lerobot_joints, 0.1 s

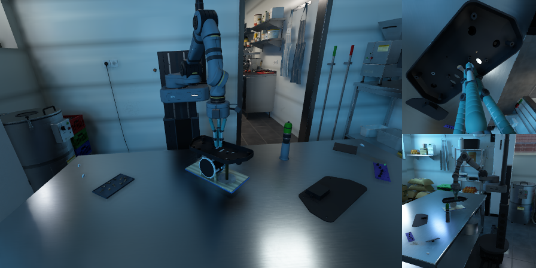R joints -38 19 41 122 -5 19 60, 483 200 131, 0 0 -100, -71 -70 0, 6. Torso joints 830. Base. Camera 1293 96 512, -93 3 -37, 5 100 -5
{"j1.pos": -37.8, "j2.pos": 18.5, "j3.pos": 41.3, "j4.pos": 122.0, "j5.pos": -4.7, "j6.pos": 19.3, "j7.pos": 59.7, "grip.pos": 5, "t1.pos": 830.0, "forward.pos": 0.0, "left.pos": 0.0, "turn_left.pos": 0.0}

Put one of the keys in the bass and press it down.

{"j1.pos": -38.0, "j2.pos": 18.7, "j3.pos": 42.1, "j4.pos": 121.8, "j5.pos": -4.5, "j6.pos": 18.6, "j7.pos": 60.4, "grip.pos": 6, "t1.pos": 830.0, "forward.pos": 0.0, "left.pos": 0.0, "turn_left.pos": 0.0}
